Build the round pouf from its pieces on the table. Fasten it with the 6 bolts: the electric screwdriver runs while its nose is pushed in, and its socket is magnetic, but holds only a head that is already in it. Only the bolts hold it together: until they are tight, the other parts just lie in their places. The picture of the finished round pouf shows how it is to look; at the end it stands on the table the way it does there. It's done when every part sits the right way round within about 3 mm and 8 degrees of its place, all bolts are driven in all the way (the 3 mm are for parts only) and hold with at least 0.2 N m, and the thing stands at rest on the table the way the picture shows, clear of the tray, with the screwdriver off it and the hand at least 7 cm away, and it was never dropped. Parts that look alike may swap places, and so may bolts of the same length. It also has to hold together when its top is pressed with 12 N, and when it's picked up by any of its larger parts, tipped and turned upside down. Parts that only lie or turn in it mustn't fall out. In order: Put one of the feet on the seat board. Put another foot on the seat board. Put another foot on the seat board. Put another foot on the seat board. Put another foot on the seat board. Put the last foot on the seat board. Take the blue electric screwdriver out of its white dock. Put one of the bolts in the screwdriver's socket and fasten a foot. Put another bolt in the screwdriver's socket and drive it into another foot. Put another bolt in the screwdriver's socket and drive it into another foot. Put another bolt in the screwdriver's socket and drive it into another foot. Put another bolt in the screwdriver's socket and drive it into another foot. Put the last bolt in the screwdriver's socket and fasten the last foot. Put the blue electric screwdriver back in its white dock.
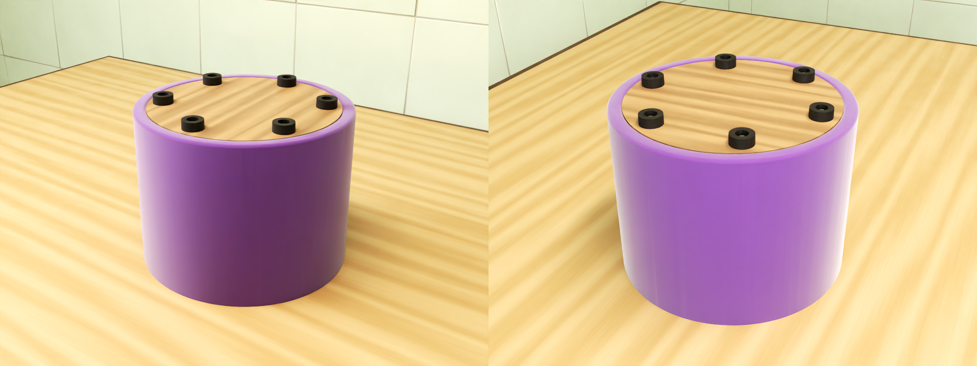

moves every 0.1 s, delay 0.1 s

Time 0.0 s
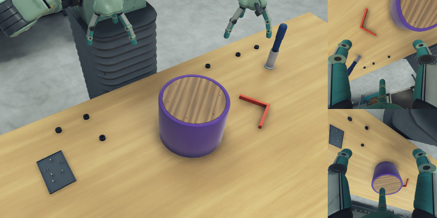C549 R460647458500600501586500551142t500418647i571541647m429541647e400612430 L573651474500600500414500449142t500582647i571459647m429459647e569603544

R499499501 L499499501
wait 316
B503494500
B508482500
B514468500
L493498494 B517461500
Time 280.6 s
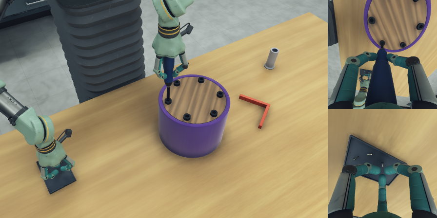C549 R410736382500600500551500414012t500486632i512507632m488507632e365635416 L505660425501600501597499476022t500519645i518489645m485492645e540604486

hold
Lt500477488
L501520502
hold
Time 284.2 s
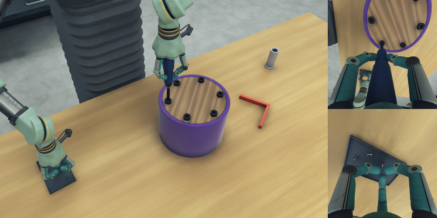C549 R410736382500600500551500414012t500486632i512507632m488507632e366635416 L505661425501600501597499476022t500519645i518489645m485492644e540604486

L500520503t500501500i500500501m500500501
L500519503t500502500i501499500m499499500
L500518503499500502500t500503500i502499500m498499500
L501516503t500503500i502498500m497498500
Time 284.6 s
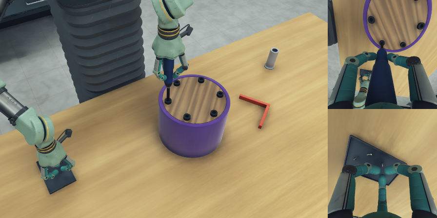C549 R410736382500600500551500414012t500486632i512507632m488507632e366635416 L505661425501600501597499476025t500521645i520488646m484491645e540605486

L502515503499500502500t500505500i504498500m493496501
L502514503499500501500t500505500i504497500m493496501
L501513503499500501500t500501501i500500501m499499501
Lt500491501i491505501m509505501
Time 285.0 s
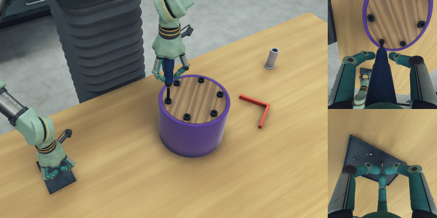C549 R410736381500600500551500414012t500486632i512507632m488507632e365635416 L505661425499600498597501476037t500526646i524486646m478488646e541605487

Lt500490501m509505501
Lt500489500i492505500m509505500
L501513503t500495497i491506495m506503496
Lt500486491i479513487m515509488
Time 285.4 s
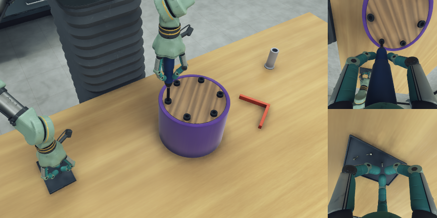C549 R410736381500600500551500414012t500486632i512507632m488507632e365635416 L505661425499600498597501476026t500521648i521487648m485491647e542606487

Lt500477485i469519477m525514479
L501510503
L500508503t500478487
L500505503
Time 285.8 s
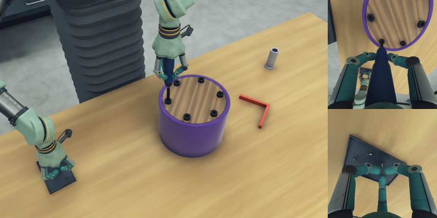C549 R410736381500600500551500414012t500486632i512507632m488507632e365635416 L505661425499600498597501476022t500520646i519488647m488493645e541606487

L500503503
L501500503
L501498503
L501496503
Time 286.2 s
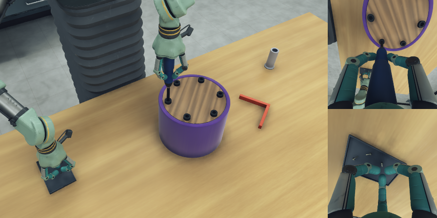C549 R410736381500600500551500414012t500486632i512507632m488507632e365635416 L505661425499600498597501476022t500520646i519488647m488493645e542605487

L501494503
L502490502
L503485499
L506479497i471519479
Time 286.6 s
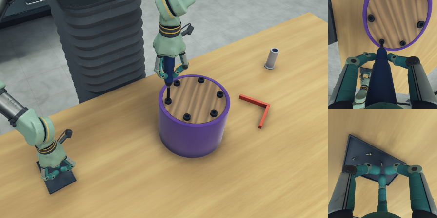C549 R410736381500600500551500414012t500486632i512507632m488507632e365635416 L505659425498600498597501476022t500520646i519487647m487493645e542604487

L509479495
L510480494
L509483493
L506488495
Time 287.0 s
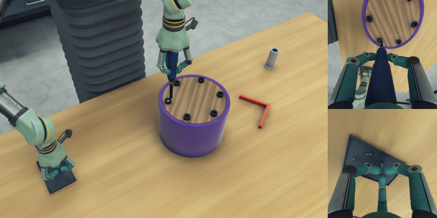C549 R410736381500600500551500414012t500486632i512507632m488507632e365635416 L508653423498600498597501476022t500520646i519487647m487493645e541599487

hold
L501496501
hold
hold
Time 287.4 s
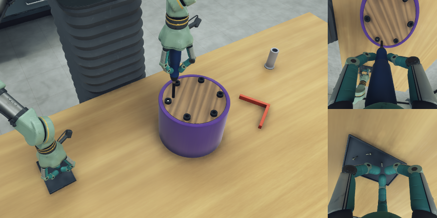C549 R410736381500600500551500414012t500486632i512507632m488507632e365635416 L509650421498600498597501476022t500520646i519487647m487493645e540597486

hold
hold
hold
hold
hold
hold
hold
Li471520479
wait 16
Lm524512481
hold
hold
hold
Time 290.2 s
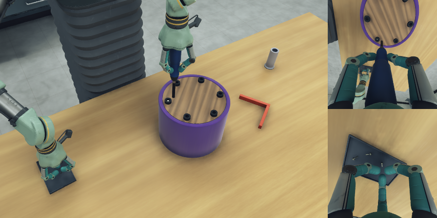C549 R410736381500600500551500414012t500486632i512507632m488507632e365635416 L509650421498600498597501476022t500520646i519487647m488493645e540597486

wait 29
Li472520478
R500500502500499500500
R500503502500498500500
R500506502500496500500
R500508502500496500500
R500508501
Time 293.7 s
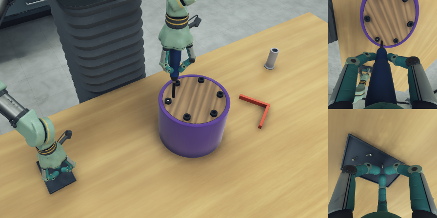C549 R410738381500600500554500416012t500486632i512507632m488507632e365636416 L509650421498600498597501476022t500520646i519488647m488493645e540597486

R500507501499498500500
R500505502
R500504502
R500502502
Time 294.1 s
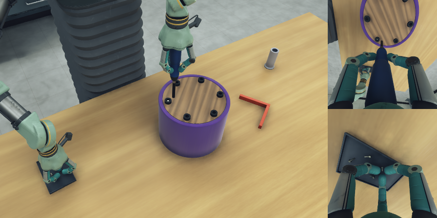C549 R410741381500600500556500417012t500486632i512507632m488507632e367638417 L509650421498600498597501476022t500520646i519488647m488493645e540597486

R500501502
hold
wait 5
Rt500505500i496498500m504498500
hold
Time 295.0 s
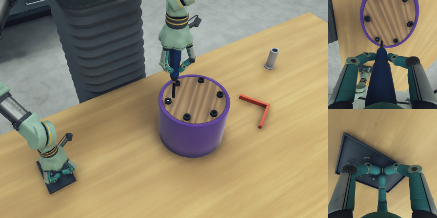C549 R410742381500600500556500417011t500486632i512507632m488507632e367639417 L509650421498600498597501476022t500520646i519488647m488493645e540597486

hold
R500498501t500504500i496498500m504498500
Rt500504500i496498500m504498500
Rt500504500i496498500m504498500 Lm525512481
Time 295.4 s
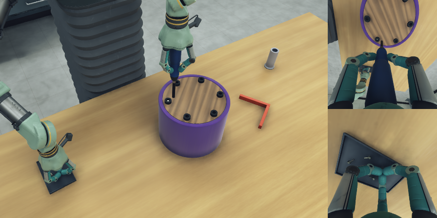C549 R410742381500600500556500417002t500492632i508505632m492505632e367639417 L509650421498600498597501476022t500520646i519488647m488493645e540597486

Rt500501499i499499499m501499499
Rt500503497i496497496m504497496
hold
Rt500504497i495497496m505497496
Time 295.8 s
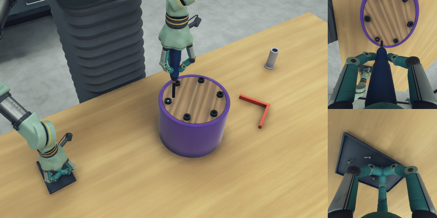C549 R410742381500600500556500417000t500493633i507505633m493504633e367638417 L509650421498600498597501476022t500520646i519488647m488493645e540597486

R500497501
R500496501
R500494501
R500490502 Lt500479488
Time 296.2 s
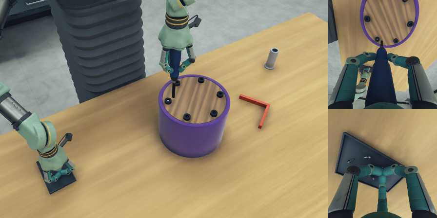C549 R410742381500600500556500417000t500493632i507505633m493504633e367638417 L509650421498600498597501476022t500520646i519488647m488493645e540597486

R500485502
R500481502
R501480502t500504498
R501482501
